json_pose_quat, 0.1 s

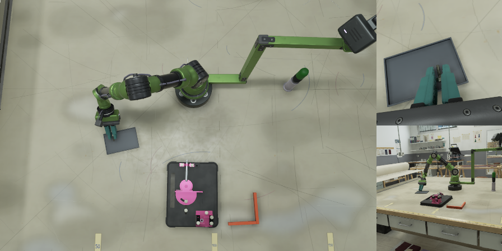R 217 -363 28, 68 5 -73, 8 -100 0, 14. Camera 417 -34 1364, -18 1 -98, 0 100 1
{"arm": {"position": [0.217, -0.363, 0.028], "rotation": [0.012, -0.930, -0.037, -0.364], "gripper": 0.014}}

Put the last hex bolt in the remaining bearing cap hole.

{"arm": {"position": [0.222, -0.358, 0.046], "rotation": [0.001, -0.929, -0.079, -0.363], "gripper": 0.000}}
